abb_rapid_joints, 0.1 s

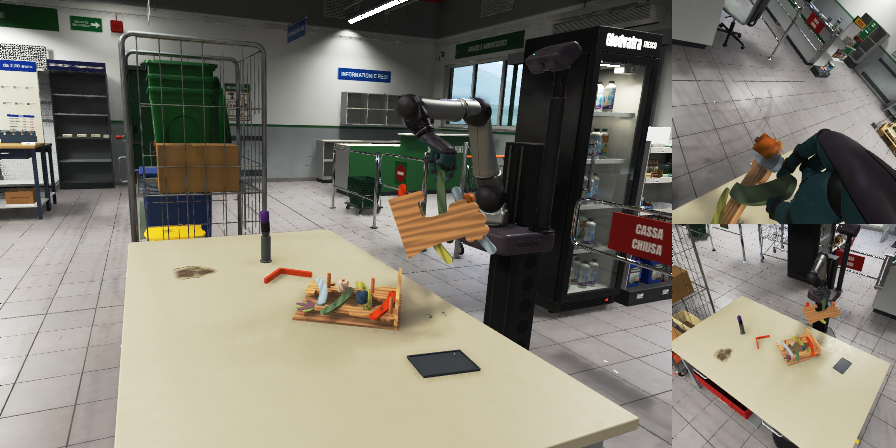R joints -18 25 -2 64 37 101 -103, 464 234 411, -1 0 -100, -55 83 0, 10, tips 17 30 124, 18 65 125, 7 45 63, -10 43 56, -22 42 51. Torso joints 642. Base. Camera 1313 1409 573, -38 -90 -22, -92 39 3
MoveAbsJ [-18.2,25.4,-1.9,63.7,36.6,101.1,-103.2], vmax, fine, tool0;
g_MoveTo 9.9;
Set_thumb [16.5,29.9,123.8];
Set_index [17.6,64.8,125.0];
Set_middle [6.8,44.9,62.8];
Set_ring [-9.7,43.0,55.8];
Set_little [-21.7,41.6,51.0];
Set_torso [642.2];
Set_base [0.0,0.0,0.0];

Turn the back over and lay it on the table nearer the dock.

MoveAbsJ [-18.1,25.2,-2.0,63.6,36.6,101.0,-102.9], vmax, fine, tool0;
g_MoveTo 0.0;
Set_thumb [19.6,58.9,111.8];
Set_index [20.9,35.4,111.6];
Set_middle [6.8,44.9,62.7];
Set_ring [-9.8,43.3,55.7];
Set_little [-21.1,40.7,51.6];
